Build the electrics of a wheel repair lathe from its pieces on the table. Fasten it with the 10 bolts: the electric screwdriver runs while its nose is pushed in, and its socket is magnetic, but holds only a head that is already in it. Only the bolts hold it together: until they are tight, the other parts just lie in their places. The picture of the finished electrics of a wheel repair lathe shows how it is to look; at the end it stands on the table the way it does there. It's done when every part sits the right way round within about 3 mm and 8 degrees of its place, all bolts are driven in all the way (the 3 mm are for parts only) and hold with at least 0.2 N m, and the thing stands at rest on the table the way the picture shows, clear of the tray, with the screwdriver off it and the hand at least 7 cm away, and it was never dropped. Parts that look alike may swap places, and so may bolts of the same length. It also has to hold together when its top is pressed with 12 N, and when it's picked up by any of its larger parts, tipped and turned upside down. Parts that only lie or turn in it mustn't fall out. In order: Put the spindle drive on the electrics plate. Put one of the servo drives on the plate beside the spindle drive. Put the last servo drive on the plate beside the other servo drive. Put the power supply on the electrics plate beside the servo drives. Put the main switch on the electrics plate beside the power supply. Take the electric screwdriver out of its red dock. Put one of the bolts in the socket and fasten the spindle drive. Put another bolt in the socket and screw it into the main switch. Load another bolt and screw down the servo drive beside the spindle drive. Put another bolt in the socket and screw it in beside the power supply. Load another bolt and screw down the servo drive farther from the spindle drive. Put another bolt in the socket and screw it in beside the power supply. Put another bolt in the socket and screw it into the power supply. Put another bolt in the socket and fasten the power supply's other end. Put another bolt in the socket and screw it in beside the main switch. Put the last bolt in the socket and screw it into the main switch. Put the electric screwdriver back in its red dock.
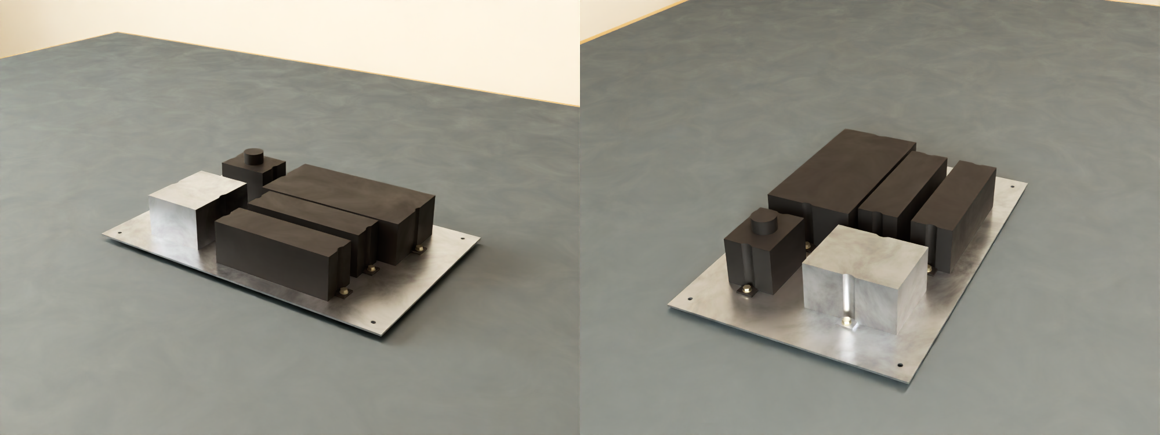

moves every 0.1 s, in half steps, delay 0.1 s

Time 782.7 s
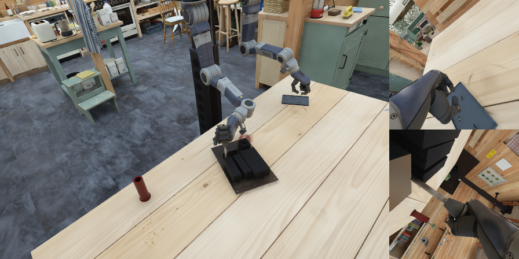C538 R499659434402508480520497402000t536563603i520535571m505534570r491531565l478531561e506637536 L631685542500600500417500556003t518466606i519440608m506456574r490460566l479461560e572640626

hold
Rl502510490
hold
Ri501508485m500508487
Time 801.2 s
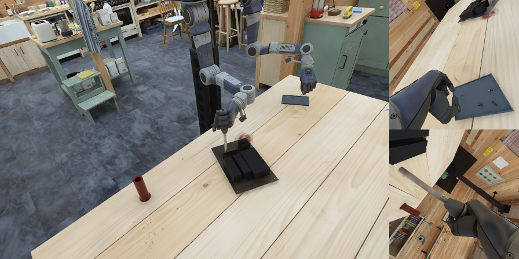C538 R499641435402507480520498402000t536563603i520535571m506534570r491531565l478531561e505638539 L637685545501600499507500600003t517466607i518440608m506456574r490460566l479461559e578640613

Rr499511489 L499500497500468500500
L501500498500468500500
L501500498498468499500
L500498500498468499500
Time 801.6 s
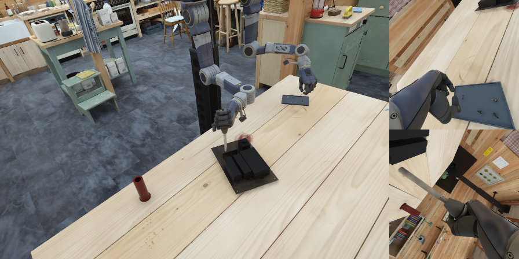C538 R499641435402507480520498402000t536563603i520535571m506534570r491531565l478531561e505638539 L637686545500600500480500598003t517466607i518440608m506456574r490460566l479461559e574640619

L497498501500470500500
L498500499500474500500
Rm499509487 L500502500500480500500
Rr498511489 L500500500500486500500
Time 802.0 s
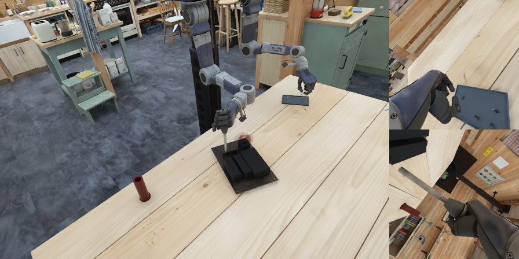C538 R499641435402507480520498402000t536563603i520535571m506534570r491531565l478531561e505638539 L637686544500600500459500591003t517466607i518440608m506456574r490460566l479461559e572641622

L500500500500490500500
L499500502500494500500
L498498503500496500500
hold
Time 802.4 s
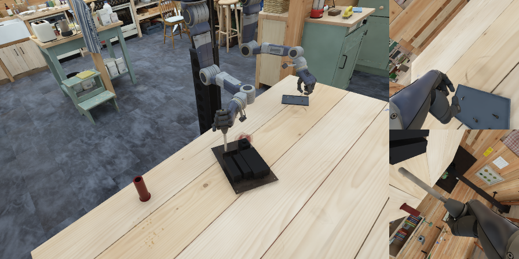C538 R499641435402507480520498402000t536563603i520535571m505534570r491531565l478531561e505638539 L637686544500600500453500588003t517466607i518440608m506456574r490460566l479461559e572641623

hold
hold
hold
Rm500509487r499511489
hold
hold
hold
hold
hold
Rr500511489
hold
hold
hold
hold
Rm500508487
hold
hold
Rr499511489
hold
hold
hold
hold
hold
Rr498511489
hold
hold
hold
Rl502509489
hold
hold
Rr499511490
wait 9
Rr500511490
hold
Rl501510490
hold
hold
hold
Rr499511489
hold
hold
L499508502500496500500
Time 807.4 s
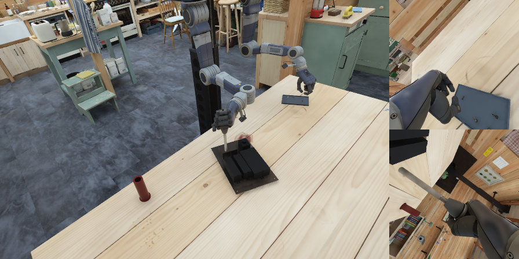C538 R499641435402507480520498402000t536563603i520535571m505534570r491531565l478531561e505638539 L637686544500600500453500588003t517466607i518440608m506456574r490460566l479461559e572641623

L499520502500494500500
L501532503498492499500
L501540503498490499500
Rr498511489 L499542502500490500500
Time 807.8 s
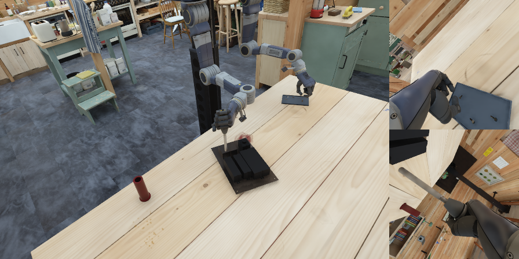C538 R499641435402507480520498402000t536563603i520535571m505534570r491531565l478531561e505638539 L637693544500600500447501585003t518466607i518440608m506456574r490460566l479461559e572641624

L499540502500490500500
L500528500
L501516503
Rl502510490 L501508503
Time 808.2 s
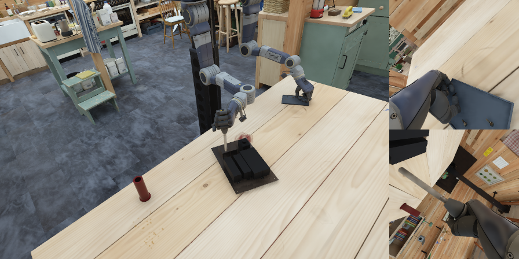C538 R499641435402507480520498402000t536563603i520535571m505534570r491531565l478531561e505638539 L637699544500600500444500583003t518466607i518440608m506456574r490460566l479461559e572641623

L501506503
L499504502
hold
hold
Rr499511490
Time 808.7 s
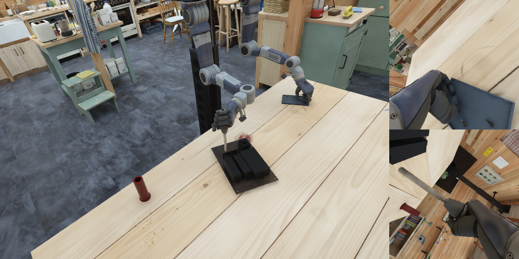C538 R499641435402507480520498402000t536563603i520535571m505534570r491531565l478531561e505638539 L637700544501600500444501583003t517466606i518440607m506456574r490460566l479461559e572641623

hold
Li499499501
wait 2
Lt500496500i500504501
hold
Rr500511489 Lt500496500i501505500
Li501505500
Li501505500
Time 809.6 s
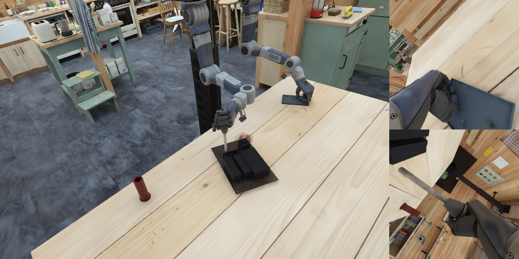C538 R499641435402507480520498402000t536563603i520535571m505534570r491531565l478531561e505638539 L637700543501600499444501583000t518462606i519445608m506456574r490460566l479461559e572641623

Lt500498500
L498504503t500500499i500502499
Lt500498498i500503498m500500497r500500497l500500498
Rl501510490
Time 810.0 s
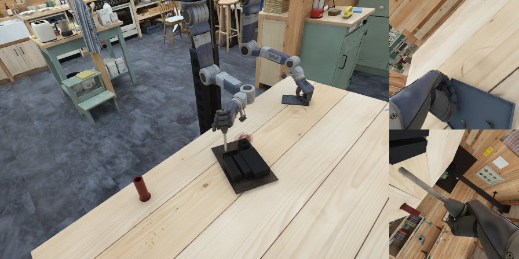C538 R499641435402507480520498402000t536563603i520535571m505534570r491531565l478531561e505638539 L637700543501600499444501583000t518462606i519448607m506456574r490460566l479461559e572641623

Rr499511489 Lt500497499m500500497r500500497l500500497
Lm500500497r500500497
Lm500500497r500500497l501499498
Lm500500497r500500497l501499498
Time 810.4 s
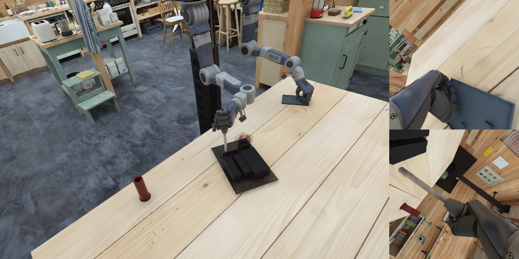C538 R499641435402507480520498402000t536563603i520535571m505534570r491531565l478531561e505638539 L637700543501600499444501583000t517461606i519448607m507456570r490460562l479461556e572641623

Lm500500497r500499498l500499498
Li501504499m500500497
Rr498510489 L498504506t501492496i501508496m500500499
Lt502491495i502509495
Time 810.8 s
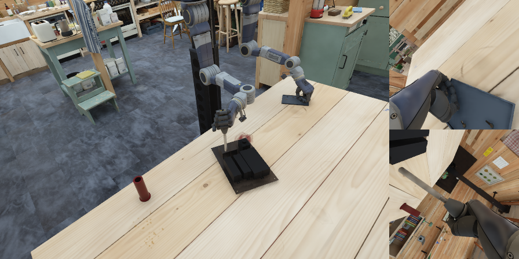C538 R499641435402507480520498402000t536563603i520535571m505534570r491531565l478531561e505638539 L637700543501600499444501583000t517461606i520449607m507456566r490459560l479460554e572641623

Lt502490494i500509494
L498504503t503490494
Lt503491496i501508495
Lt503494498i501505497
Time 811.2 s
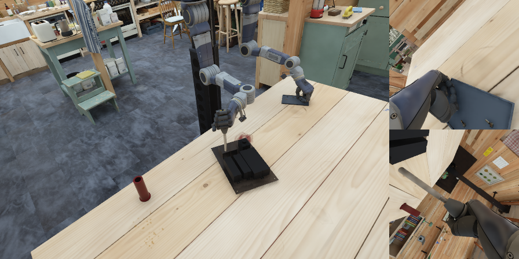C538 R499641435402507480520498402000t536563603i520535571m505534570r491531565l478531561e505638539 L637700544501600499444501583000t516461605i520449607m507456566r490459559l479460554e572641623

Rr499511489l501509489 Lt503497499i501503499m500500501r499500501l500500501
Li500503498m500500502
Lm500500503r500500502l500501502
hold
